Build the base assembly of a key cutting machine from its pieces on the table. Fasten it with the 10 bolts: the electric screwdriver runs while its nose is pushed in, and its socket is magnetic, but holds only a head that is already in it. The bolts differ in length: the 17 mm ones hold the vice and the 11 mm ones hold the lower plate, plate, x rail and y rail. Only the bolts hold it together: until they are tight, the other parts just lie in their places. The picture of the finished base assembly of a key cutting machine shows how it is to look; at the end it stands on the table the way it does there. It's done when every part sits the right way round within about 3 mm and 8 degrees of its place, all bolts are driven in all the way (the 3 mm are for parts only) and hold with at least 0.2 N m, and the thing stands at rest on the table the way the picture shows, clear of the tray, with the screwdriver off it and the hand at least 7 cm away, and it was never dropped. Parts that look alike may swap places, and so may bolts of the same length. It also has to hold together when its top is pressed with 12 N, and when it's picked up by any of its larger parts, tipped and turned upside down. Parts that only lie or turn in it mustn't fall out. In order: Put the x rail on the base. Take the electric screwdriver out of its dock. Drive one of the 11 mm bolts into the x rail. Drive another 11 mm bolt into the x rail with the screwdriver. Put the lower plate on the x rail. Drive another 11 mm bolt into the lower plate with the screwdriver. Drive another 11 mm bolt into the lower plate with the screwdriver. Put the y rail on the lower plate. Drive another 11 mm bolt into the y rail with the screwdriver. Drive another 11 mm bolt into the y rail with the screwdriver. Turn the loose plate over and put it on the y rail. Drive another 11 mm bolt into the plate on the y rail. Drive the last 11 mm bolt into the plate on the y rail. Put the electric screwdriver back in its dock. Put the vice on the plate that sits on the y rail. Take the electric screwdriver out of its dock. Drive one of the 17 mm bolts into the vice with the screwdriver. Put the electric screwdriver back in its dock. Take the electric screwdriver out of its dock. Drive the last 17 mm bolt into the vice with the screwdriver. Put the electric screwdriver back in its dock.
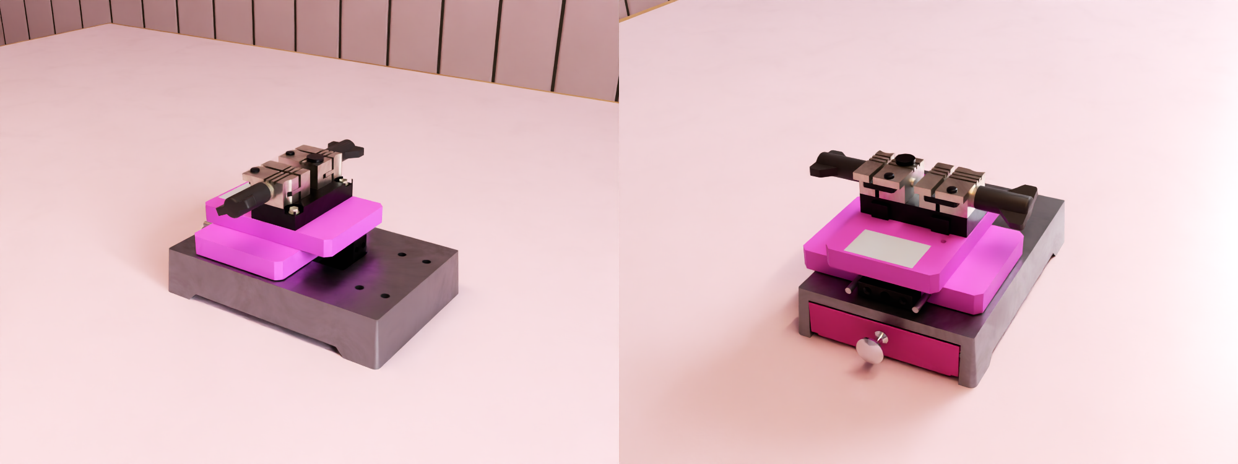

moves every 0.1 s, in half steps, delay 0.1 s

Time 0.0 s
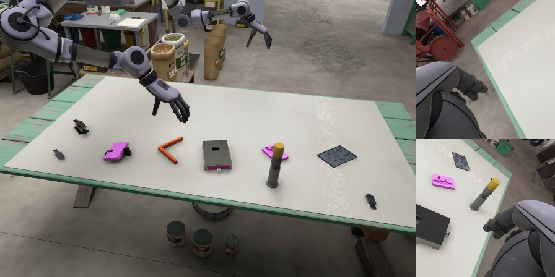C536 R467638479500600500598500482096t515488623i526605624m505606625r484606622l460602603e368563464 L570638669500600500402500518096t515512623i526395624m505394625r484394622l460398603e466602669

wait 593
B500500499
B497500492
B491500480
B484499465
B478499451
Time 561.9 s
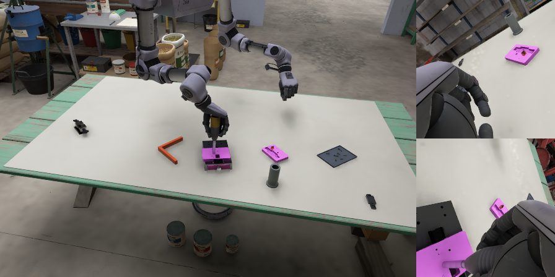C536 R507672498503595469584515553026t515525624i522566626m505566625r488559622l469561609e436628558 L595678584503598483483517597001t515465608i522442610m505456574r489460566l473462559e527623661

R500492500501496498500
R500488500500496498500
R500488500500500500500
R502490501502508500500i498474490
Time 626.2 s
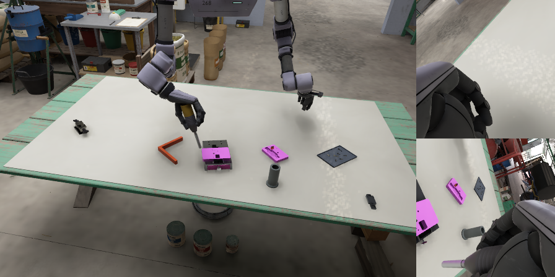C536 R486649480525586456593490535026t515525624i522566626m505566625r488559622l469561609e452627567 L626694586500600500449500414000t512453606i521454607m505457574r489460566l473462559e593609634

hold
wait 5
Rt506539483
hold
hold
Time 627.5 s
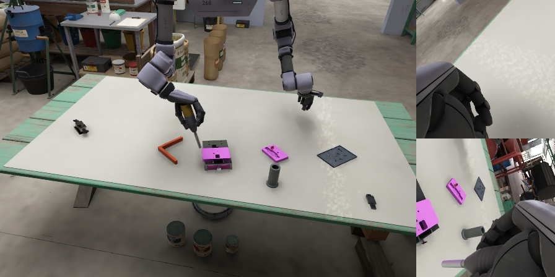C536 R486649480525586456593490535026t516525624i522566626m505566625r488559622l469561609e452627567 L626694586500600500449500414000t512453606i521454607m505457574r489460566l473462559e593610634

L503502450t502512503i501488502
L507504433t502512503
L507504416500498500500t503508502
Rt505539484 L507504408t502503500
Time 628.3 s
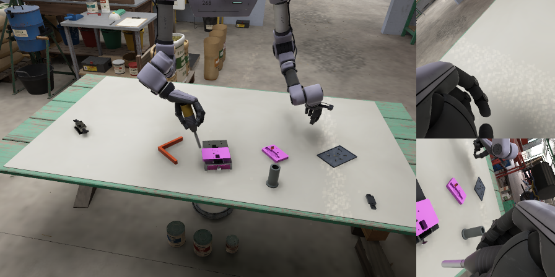C536 R486649480525586456593491535026t516525624i522567626m505566625r488559622l469561609e453627567 L629695556500600500449500414001t515465608i522442609m505457574r489460566l473462559e591623608

L504502403
R500498500 L504506403
L504512403
L505512408
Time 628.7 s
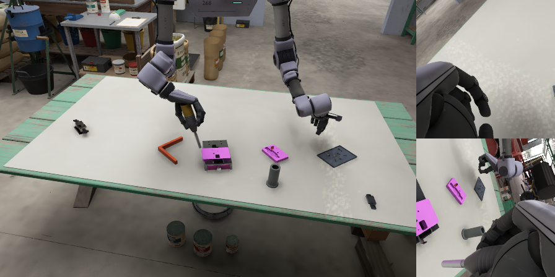C536 R486649480525586456593491535026t516525624i522567626m505566625r488559622l469561609e453627567 L630696535500600500450500413001t515465608i522442609m505457574r489460566l473462559e588626585

Rt504539484 L505510417
L504506427500498498500
L502502448
L501500467
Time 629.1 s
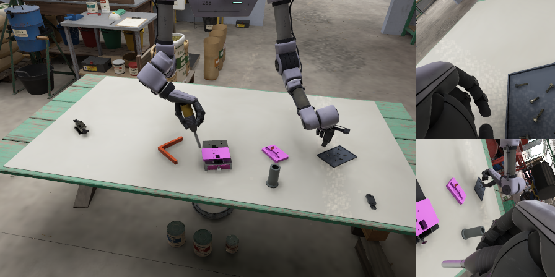C536 R486649480525586456593491535026t515525624i522566626m505566625r488559622l469561609e453627567 L631698517500600501451501413001t515465608i522442609m505457574r489460566l473462559e586623564

L499500486
L499500496
hold
hold
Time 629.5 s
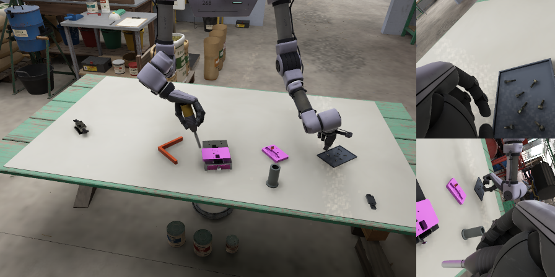C536 R486649480525586456593490535026t515525624i522566626m505566625r488559622l469561609e452627567 L631698512500600500451501413001t515465608i522442609m505457574r489460566l473462559e586622559

hold
hold
hold
Rt506539484
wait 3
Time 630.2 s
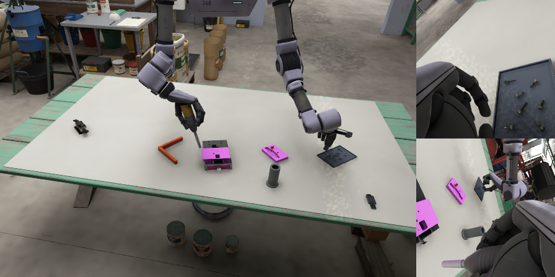C536 R486649480525586456593490535026t515525624i522566626m505566625r488559622l469561609e452627567 L631698512500600500451500413001t515465608i522442609m505457574r489460566l473462559e586622559

hold
Rt505539484
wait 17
Rt504539484
Ri498475490
hold
Rt505539484
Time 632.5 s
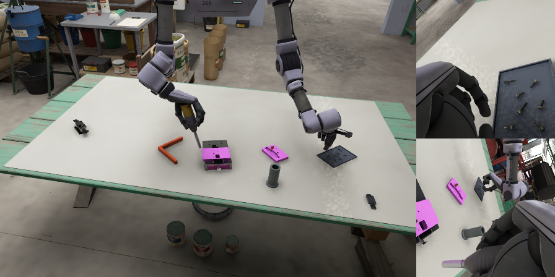C536 R486649480525586456593490535026t514525624i522566626m505566625r488559622l469561609e452627567 L631698512500600500451500413001t515465608i522442609m505457574r489460566l473462559e586622559

L502504500
L503510497
L505518497
L507526496498500500500
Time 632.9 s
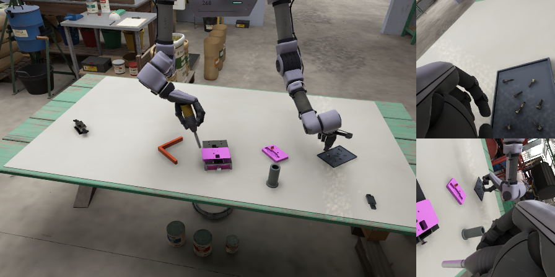C536 R486649480525586456593490535026t514525624i522566626m505566625r488559622l469561609e452627567 L631700512500600500451500413001t515465608i522442609m505457574r489460566l473462559e586621558

L507530496498502500500
L507528496
L503524497
L501520498
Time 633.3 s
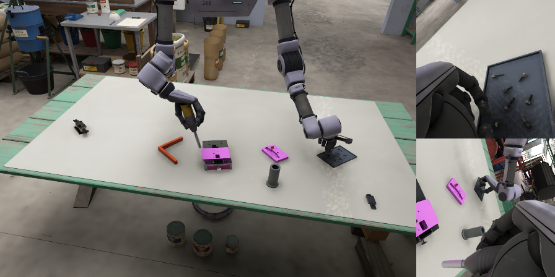C536 R486649480525586456593490535026t514525624i522566626m505566625r488559622l469561609e452627567 L633706511500600500450500413001t515465608i522442609m505457574r489460566l473462559e586619553

L500514500
L500508500
hold
Rt506539483
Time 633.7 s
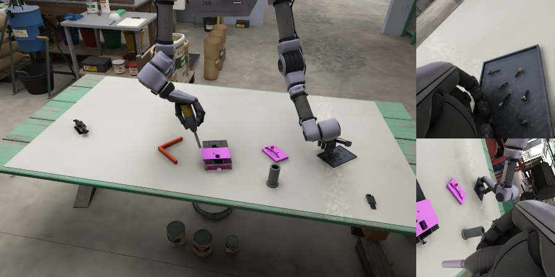C536 R486649480525586456593490535026t514525624i522566626m505566625r488559622l469561609e452627567 L633708511500600500450500413001t515465608i522442609m505457574r489460566l473462559e586618550

hold
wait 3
Rt505539484
L500502500
L502504500
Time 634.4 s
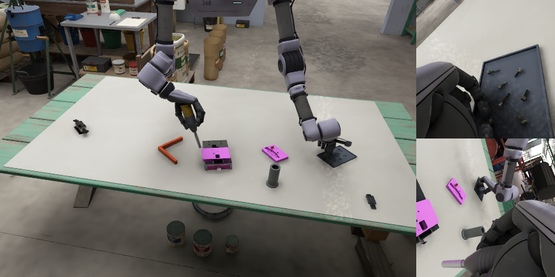C536 R486649480525586456593490535026t515525624i522566626m505566625r488559622l469561609e452627567 L633708511500600500450500413001t515465608i522442609m505457574r489460566l473462559e586618550

L500504500
L500504500t500498501i500501501
Lt500495501i499504501
hold
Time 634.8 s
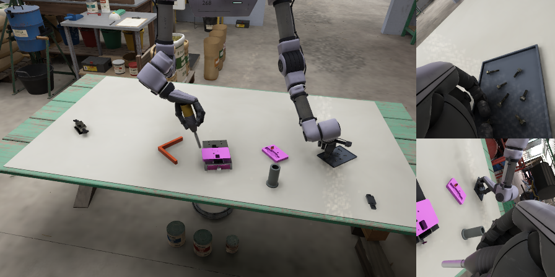C536 R486649480525586456593490535026t515525624i522566626m505566625r488559622l469561609e452627567 L633709511500600500450500413000t515465608i522443609m505457574r489460566l473462559e586618549

Li499505500
Lt500497500i499505500
Lt500497500
Lt500500499i500501499
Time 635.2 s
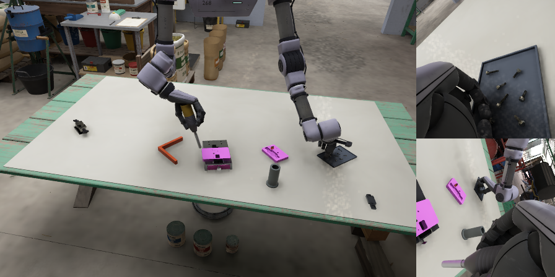C536 R486649480525586456593490535026t515525624i522566626m505566625r488559622l469561609e452627567 L634709511500600499450500413000t515460608i521448609m505457574r489460566l473462559e586618549

L496504501500500502500t501498498i500502497m500500497r500500497l500500498
hold
Lt501497499i500503498m500500497r500500497l500500497
Lm500500497r500500497
